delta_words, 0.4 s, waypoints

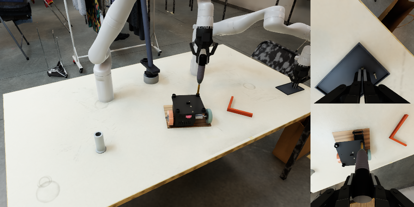R 230 482 1029, 0 94 -34, 100 -1 -2, 33. L 887 759 1265, 0 100 1, 94 0 -34, 2. Camera 787, 1 59 81, 100 -1 0

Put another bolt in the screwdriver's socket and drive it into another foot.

R down 5 tipaway 0 close 10 L close 1
